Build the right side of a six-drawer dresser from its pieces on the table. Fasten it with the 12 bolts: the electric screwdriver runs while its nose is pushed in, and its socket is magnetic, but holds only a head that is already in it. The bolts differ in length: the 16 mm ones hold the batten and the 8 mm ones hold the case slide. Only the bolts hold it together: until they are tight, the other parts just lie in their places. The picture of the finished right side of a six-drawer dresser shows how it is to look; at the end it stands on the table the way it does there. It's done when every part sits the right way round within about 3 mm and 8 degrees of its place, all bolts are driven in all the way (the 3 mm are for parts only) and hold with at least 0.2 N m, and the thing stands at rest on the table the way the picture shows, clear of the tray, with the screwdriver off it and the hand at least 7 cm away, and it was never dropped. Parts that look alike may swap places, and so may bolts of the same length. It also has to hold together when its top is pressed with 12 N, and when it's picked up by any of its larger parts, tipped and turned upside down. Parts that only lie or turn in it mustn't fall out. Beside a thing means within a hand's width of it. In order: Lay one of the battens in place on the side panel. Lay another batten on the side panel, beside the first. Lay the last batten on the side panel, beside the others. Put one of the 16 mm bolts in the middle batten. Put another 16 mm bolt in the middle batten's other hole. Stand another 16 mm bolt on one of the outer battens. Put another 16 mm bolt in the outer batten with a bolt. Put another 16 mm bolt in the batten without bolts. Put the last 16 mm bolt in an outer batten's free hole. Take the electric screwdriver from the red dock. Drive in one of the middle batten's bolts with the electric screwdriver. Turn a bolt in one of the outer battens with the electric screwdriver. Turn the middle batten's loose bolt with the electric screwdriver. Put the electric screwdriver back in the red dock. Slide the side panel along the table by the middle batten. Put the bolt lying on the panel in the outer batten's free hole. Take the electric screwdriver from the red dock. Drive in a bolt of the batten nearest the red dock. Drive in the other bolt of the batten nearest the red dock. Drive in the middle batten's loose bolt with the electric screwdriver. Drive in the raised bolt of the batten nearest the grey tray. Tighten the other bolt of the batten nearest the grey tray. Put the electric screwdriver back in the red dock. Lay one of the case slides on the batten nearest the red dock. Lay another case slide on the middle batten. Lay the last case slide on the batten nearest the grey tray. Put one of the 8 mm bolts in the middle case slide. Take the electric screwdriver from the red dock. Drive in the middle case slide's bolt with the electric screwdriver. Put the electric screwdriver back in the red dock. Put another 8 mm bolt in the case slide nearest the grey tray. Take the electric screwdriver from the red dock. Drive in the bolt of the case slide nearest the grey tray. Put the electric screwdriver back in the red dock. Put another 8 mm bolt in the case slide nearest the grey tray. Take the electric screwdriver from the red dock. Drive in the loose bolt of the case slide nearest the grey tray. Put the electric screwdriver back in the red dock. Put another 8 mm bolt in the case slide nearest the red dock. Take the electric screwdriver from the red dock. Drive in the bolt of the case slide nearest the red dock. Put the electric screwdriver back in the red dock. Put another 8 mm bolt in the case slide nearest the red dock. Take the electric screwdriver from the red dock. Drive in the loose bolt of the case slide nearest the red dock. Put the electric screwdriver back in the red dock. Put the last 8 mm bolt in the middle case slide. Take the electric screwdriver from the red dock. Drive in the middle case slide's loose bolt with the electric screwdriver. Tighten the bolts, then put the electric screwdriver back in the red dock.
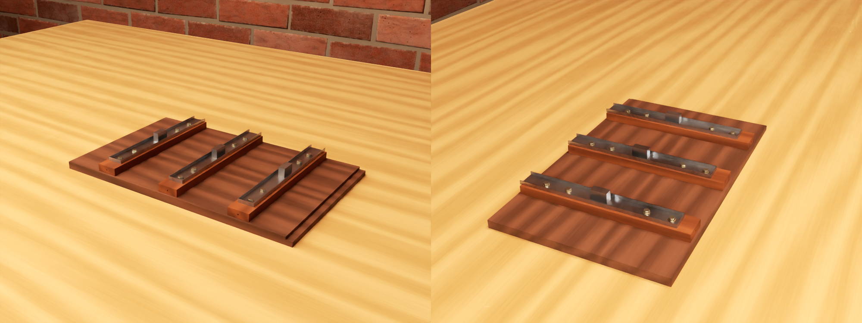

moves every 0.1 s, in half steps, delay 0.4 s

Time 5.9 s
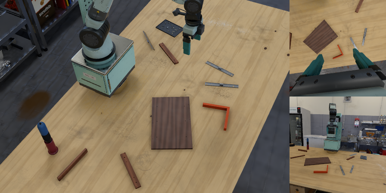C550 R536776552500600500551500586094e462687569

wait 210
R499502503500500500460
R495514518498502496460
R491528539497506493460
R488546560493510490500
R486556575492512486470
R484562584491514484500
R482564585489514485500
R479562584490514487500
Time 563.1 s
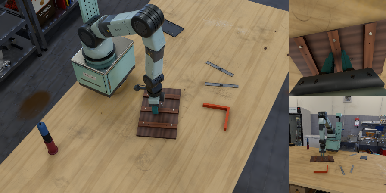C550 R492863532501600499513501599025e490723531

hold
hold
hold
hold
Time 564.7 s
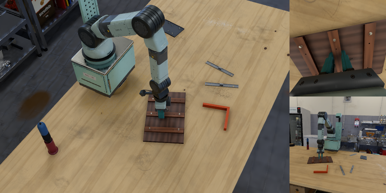C550 R500863524500600500509500600025e490723531

R532498468499496498500
R530498469
R523498474499498498500e505506502
R518496481
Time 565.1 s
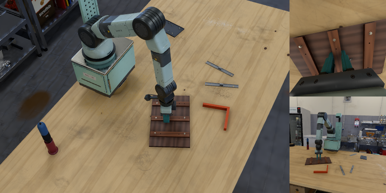C550 R506863518499600500506500600025e491725530

hold
hold
R500498500
hold
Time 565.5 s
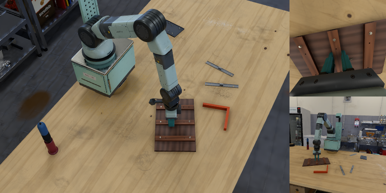C550 R511863511500600500504500600025e492727530

hold
hold
hold
hold
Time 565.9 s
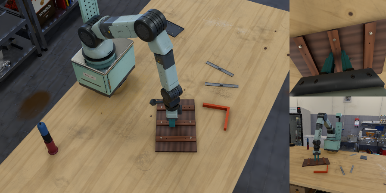C550 R512863511500600500504500600025e492727530

hold
hold
hold
hold
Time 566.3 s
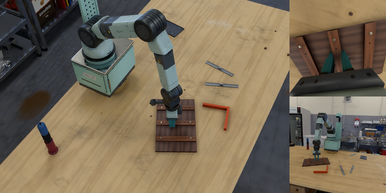C550 R512863511500600500504500600025e492727530

hold
hold
hold
hold
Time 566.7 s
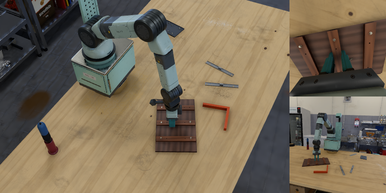C550 R512863511500600500504500600025e492727530

hold
hold
hold
hold
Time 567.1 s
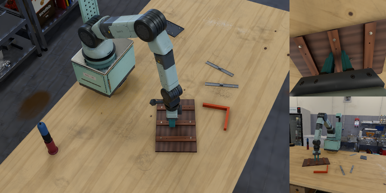C550 R512863511500600500504500600025e492727530

hold
hold
hold
hold
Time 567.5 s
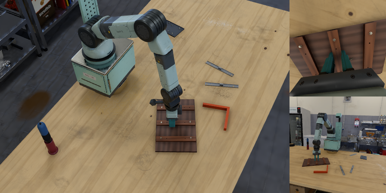C550 R512863511500600500504500600025e492727530

hold
hold
hold
hold
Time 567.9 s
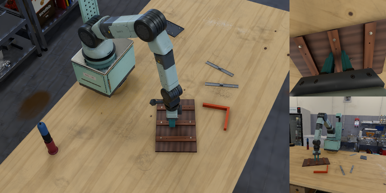C550 R512863511500600500504500600025e492727530

hold
hold
hold
hold
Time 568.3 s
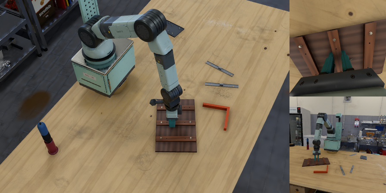C550 R512863511500600500504500600025e492727530

hold
hold
hold
hold
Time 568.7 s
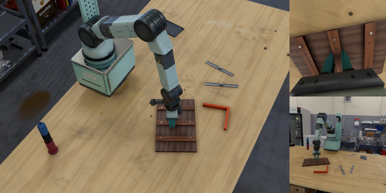C550 R512863511500600500504500600025e492727530

hold
hold
hold
hold
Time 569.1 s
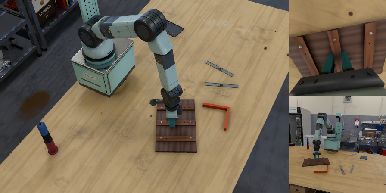C550 R512863511500600500504500600025e492727530

hold
hold
hold
hold
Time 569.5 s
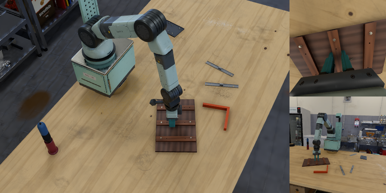C550 R512863511500600500504500600025e492727530

hold
hold
hold
hold
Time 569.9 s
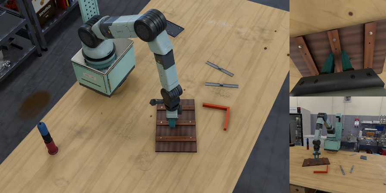C550 R512863511500600500504500600025e492727530

hold
hold
hold
hold
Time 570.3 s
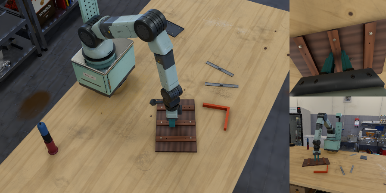C550 R512863511500600500504500600025e492727530

hold
hold
hold
hold
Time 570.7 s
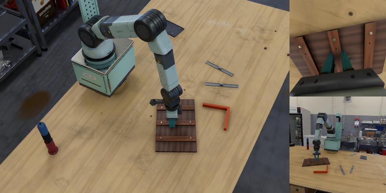C550 R512863511500600500504500600025e492727530

hold
hold
hold
hold
hold
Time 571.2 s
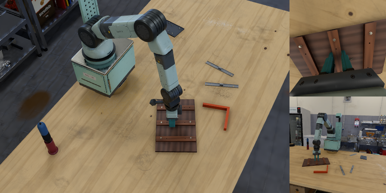C550 R512863511500600500504500600025e492727530

hold
hold
hold
hold
hold
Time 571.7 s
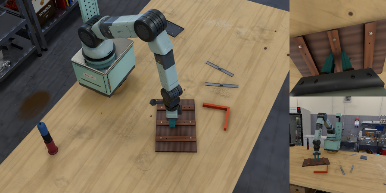C550 R512863511500600500504500600025e492727530

hold
hold
hold
hold
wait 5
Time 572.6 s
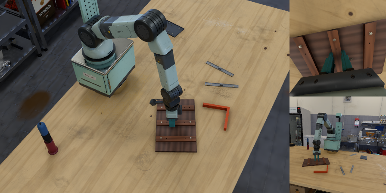C550 R512863511500600500504500600025e492727530

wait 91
R500498500500500500515
R500498500500500500513
hold
R500498500
hold
R500488500
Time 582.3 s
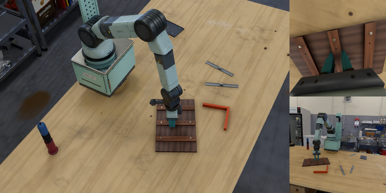C550 R512863511500600500504500600027e492727530

R500470500500498500496
R501462502500486500500
R502466508500470500496
R504478514500450500500
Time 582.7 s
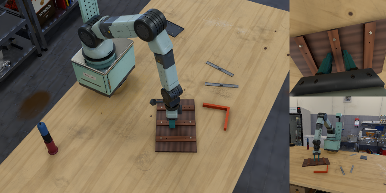C550 R512862511500600500504500600038e492727530

R506486517500432500496
R506492519500422500500
R506494519500418500496
R506496519500420500500
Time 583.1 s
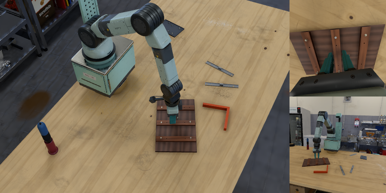C550 R512855512501600500490501599030e489721532

R505498520500420500496
R506500522500420500500
R505500520500418500496
R505502520500420500500
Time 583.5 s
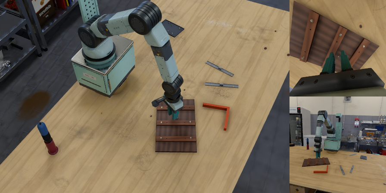C550 R513854516501600500439501579022e487719532

R505504520500418500500
R505504520500424500500
R504504518500430500500
R504506514500438500500
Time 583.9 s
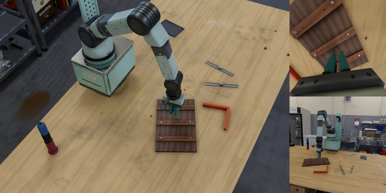C550 R514853520501600500406501533014e486719530

R503506512500448500500
R502510508500464500500
R499514507500478500500
R500514504500488500500
